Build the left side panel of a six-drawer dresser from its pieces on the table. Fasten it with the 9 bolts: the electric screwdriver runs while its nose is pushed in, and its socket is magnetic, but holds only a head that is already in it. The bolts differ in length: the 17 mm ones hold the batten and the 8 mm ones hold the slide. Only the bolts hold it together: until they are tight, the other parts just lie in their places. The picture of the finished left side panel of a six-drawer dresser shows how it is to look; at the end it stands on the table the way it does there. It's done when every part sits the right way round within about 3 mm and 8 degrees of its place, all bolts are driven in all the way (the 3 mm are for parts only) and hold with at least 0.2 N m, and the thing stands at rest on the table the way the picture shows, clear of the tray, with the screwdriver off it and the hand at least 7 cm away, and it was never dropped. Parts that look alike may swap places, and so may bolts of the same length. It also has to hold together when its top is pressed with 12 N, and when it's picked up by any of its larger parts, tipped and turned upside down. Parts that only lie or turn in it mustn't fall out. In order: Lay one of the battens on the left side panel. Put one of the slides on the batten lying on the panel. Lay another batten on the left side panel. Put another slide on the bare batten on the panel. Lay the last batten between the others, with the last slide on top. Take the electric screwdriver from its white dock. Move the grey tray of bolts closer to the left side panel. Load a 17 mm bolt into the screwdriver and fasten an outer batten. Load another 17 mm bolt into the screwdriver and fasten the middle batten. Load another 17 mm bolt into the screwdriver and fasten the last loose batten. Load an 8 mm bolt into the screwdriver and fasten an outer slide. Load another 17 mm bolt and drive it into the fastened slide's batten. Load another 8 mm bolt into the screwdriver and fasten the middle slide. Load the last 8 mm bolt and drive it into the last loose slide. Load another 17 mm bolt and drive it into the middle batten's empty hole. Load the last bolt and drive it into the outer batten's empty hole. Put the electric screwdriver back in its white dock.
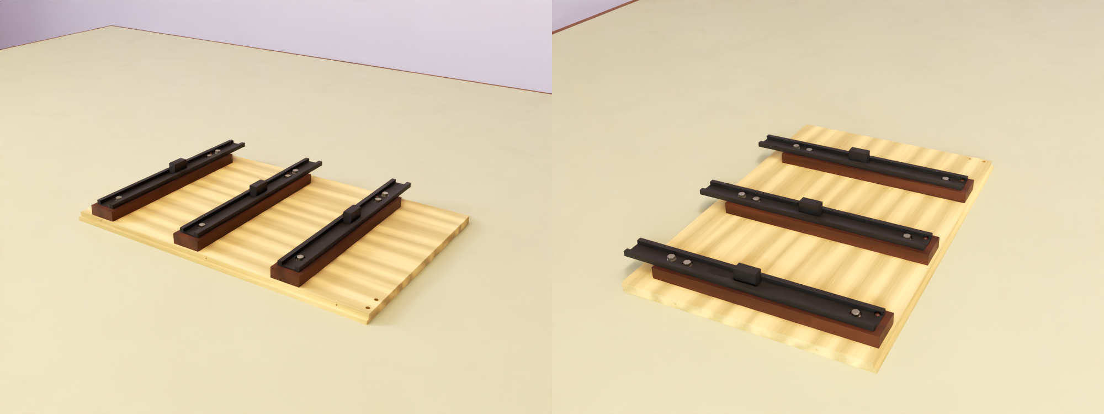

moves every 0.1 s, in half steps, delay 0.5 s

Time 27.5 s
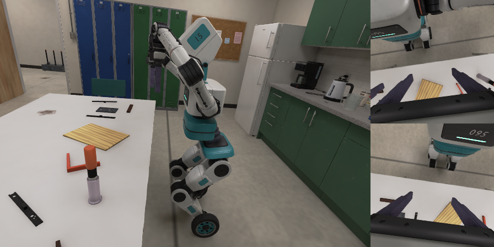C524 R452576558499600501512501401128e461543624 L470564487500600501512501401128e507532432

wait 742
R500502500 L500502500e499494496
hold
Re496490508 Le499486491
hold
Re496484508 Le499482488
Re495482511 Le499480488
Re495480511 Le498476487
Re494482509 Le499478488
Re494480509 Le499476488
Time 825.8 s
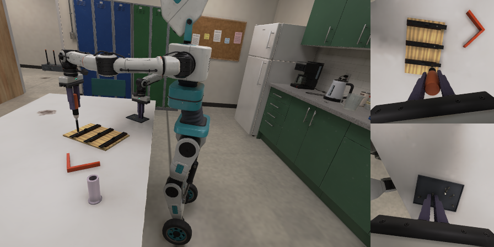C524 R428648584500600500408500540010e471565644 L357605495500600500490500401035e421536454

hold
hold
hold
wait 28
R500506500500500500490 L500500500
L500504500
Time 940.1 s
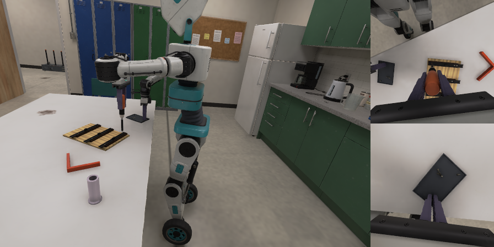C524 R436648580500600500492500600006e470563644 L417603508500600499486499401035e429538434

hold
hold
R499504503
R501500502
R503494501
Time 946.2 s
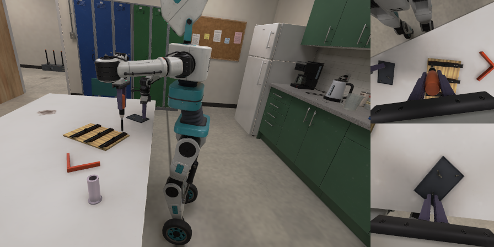C524 R435645580500600499491501600009e469561645 L417603508500600499486499401035e429538434

hold
hold
hold
hold
hold
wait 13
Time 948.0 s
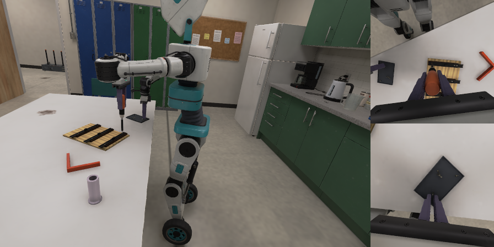C524 R435645580500600499491501600009e469561645 L417603508500600499486499401035e429538434

hold
hold
hold
hold
hold
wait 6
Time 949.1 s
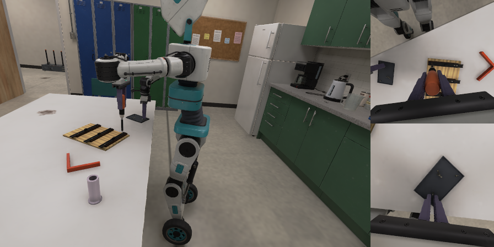C524 R435645580500600499491501600009e469561645 L417603508500600499486499401035e429538434

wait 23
R501504502 L503498501
R501508502 L507498503
R501510502 L507502503
R503512501 L503504501
R503512501 L502506499
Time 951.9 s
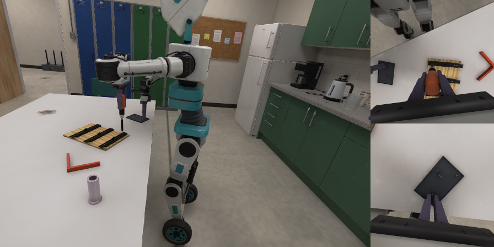C524 R435645580500600499491501600009e469561645 L417603508500600499486499401035e429538434

R500510500 L502508499
R500506500
R500504500 L500502500
hold
hold
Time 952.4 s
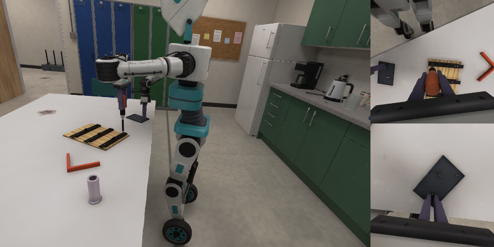C524 R436647580500600499491501600009e470562645 L418604508500600499486499401035e429538434

hold
hold
hold
hold
hold
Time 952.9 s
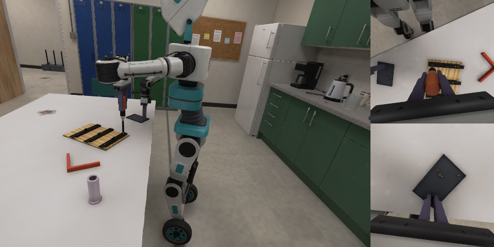C524 R436648580500600499491501600009e470562645 L418605508499600499486499401035e429539434

hold
hold
hold
hold
hold
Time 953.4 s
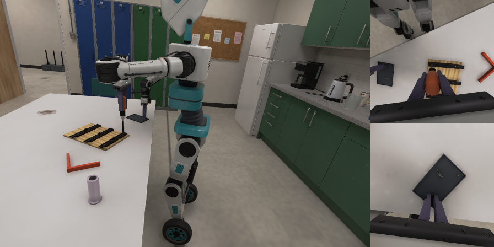C524 R436648580500600499491501600009e470562645 L418605508499600499486499401035e429539434

hold
hold
hold
hold
hold
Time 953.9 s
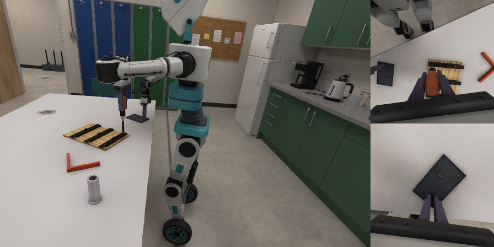C524 R436648580500600499491501600009e470562645 L418605508499600499486499401035e429539434

hold
hold
hold
hold
hold
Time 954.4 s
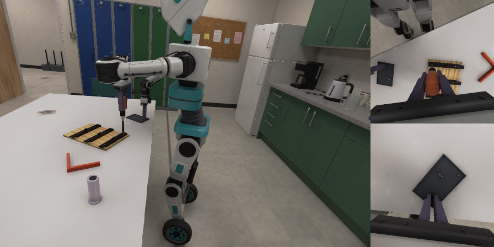C524 R436648580500600499491501600009e470562645 L418605508499600499486499401035e429539434

hold
hold
hold
hold
hold
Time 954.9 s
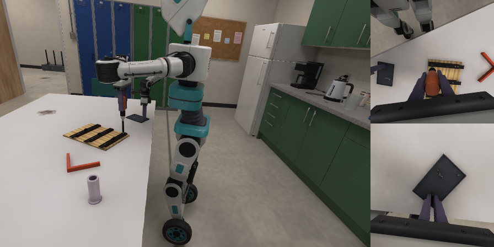C524 R436648580500600499491501600009e470562645 L418605508499600499486499401035e429539434

hold
hold
hold
hold
hold
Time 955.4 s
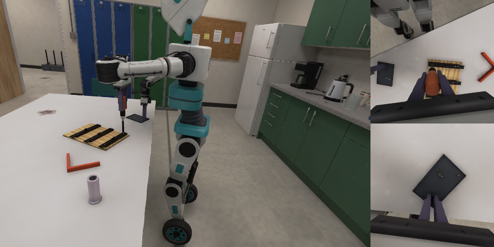C524 R436648580500600499491501600009e470562645 L418605508499600499486499401035e429539434

hold
hold
hold
hold
hold
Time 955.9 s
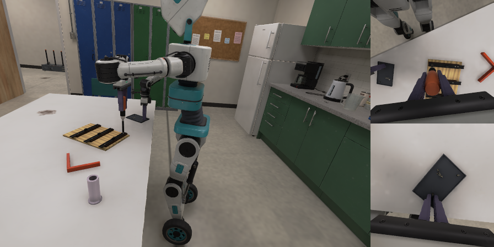C524 R436648580500600499491501600009e470562645 L418605508499600499486499401035e429539434

hold
R500504500500500500490
L500502500
L498506501
L498508501
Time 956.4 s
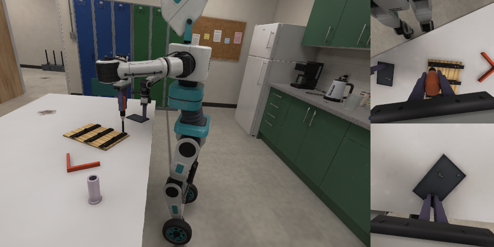C524 R436648580500600499491501600009e470562645 L418605508499600499486499401035e429539434

L498510501
L500512500
L502514499
L501516497
L499516498
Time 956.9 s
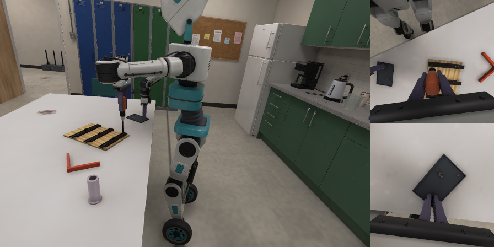C524 R435648580500600499491501600002e470562645 L418606508499600499486499401035e429539434

hold
hold
hold
hold
hold
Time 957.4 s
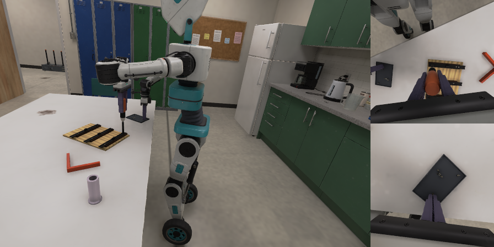C524 R435648580500600499491501600001e470562645 L418608508499600499486499401035e429540434

hold
hold
hold
hold
hold
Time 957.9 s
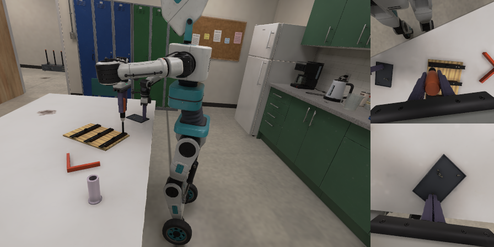C524 R435648580500600499491501600001e470562645 L418608508500600499486499401035e429540435

hold
hold
hold
hold
hold
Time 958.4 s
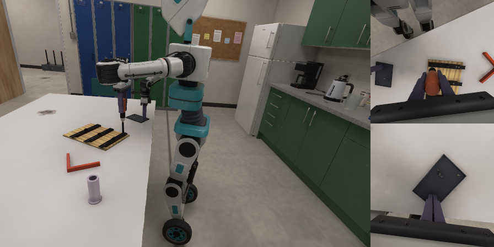C524 R435648580500600499491501600001e470562645 L418608508500600499486499401035e429541435

hold
hold
hold
hold
hold
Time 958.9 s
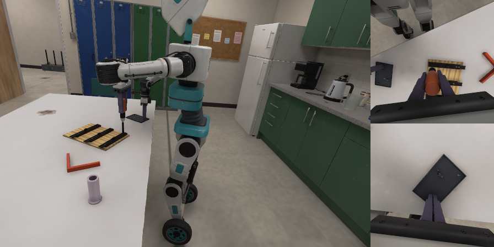C524 R435648580500600499491501600001e470562645 L418608508500600499486499401035e429541434

hold
hold
hold
hold
hold
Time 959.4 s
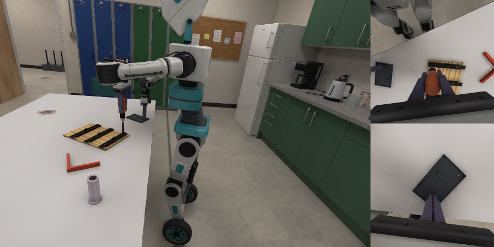C524 R435648580500600499491501600001e470562645 L418609508500600499486499401035e429541434

hold
hold
hold
hold
hold
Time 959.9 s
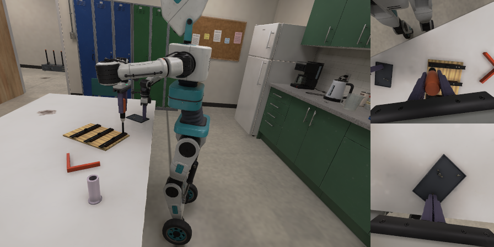C524 R435648580500600499491501600001e470562645 L418609508500600499486499401035e429541434

hold
hold
hold
hold
hold
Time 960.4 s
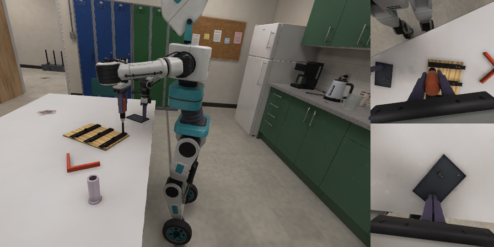C524 R435648580500600499491501600001e470562645 L418609508500600499486499401035e429541434

hold
hold
hold
hold
hold
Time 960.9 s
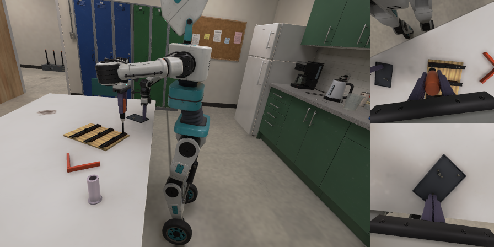C524 R435648580500600499491501600001e470562645 L418609508500600499486499401035e429541434

hold
R501502502
R501494502 L502508499
R501484502499498498500 L502512499
R496470498494490494500
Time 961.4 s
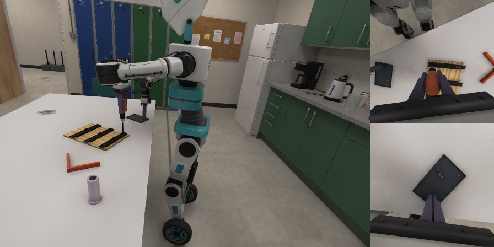C524 R435648580500600499491501600001e470562645 L418609508500600500486499401035e429541434

R494462492489480488500 L500512500500500500500
R494464487481466482500
R494472484470456477500
R493476483461452478500
R491476479456452484500
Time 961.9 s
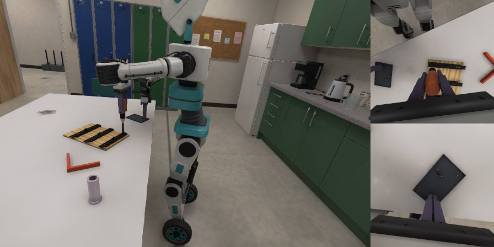C524 R436646580500600499490501600001e470561645 L418609508499600500486499401035e429541434

R491476479450454493500
R488476479446456498500
R487476480441460505500
R486478478437464513500
R484482479436470523500
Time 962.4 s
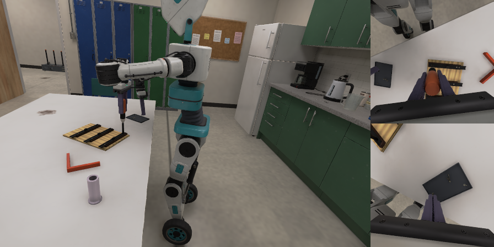C524 R434637576522595477458530585001e469558646 L418609508499600499486499401035e429541434

R481484479439478531500
R478486478442486539500
R478488481443492545500
R476490482448498551500
R473492482453504555500
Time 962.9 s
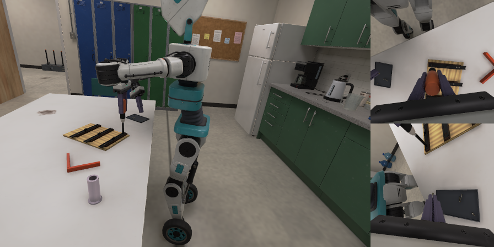C524 R431630571534574442431562537001e473564646 L418609508499600499486499401035e429541434

R475494483461510557500
R475494488469514554500
R480496492480512542500
R488498493489508527500
R495498496494504513500
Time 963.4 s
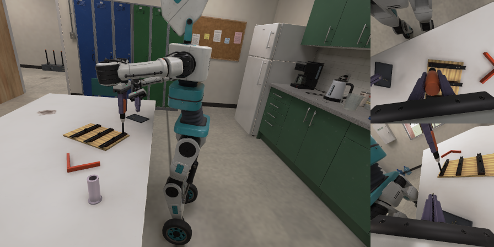C524 R426627565517545412407537501001e484575646 L418609508499600499486499401035e429541434

R497500499498502504500
hold
hold
hold
hold
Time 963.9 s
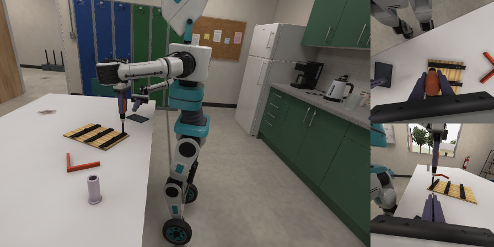C524 R421625563494527404400500506001e493581645 L418609508499600499486499401035e429541434

hold
hold
hold
hold
hold
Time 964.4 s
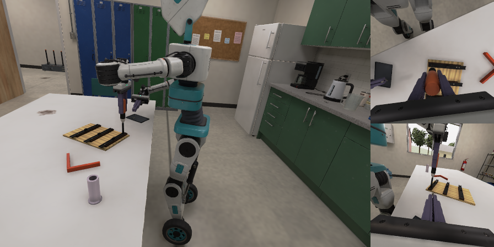C524 R421625563493526404400499507001e493581645 L418609508499600499486499401035e429541434

hold
hold
hold
hold
hold
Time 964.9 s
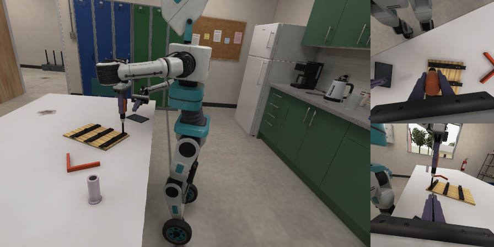C524 R421625563493527404400500507001e493581645 L418609508499600499486499401035e429541434

hold
hold
hold
hold
hold
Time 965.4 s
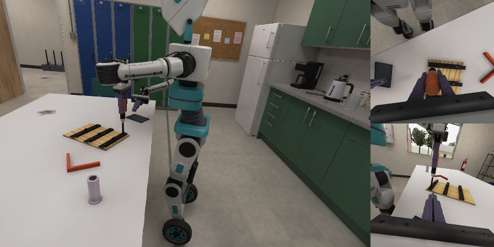C524 R421625563493527404400500507001e493581645 L418609508499600499486499401035e429541434

hold
hold
hold
hold
hold
